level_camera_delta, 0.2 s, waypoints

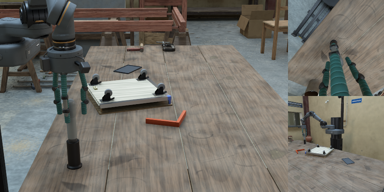R -223 470 1201, 1 100 2, 4 -2 100, 70. Base. Camera 649, 0 33 94, 100 1 0

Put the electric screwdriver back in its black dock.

R499472501500500500500 B500500500
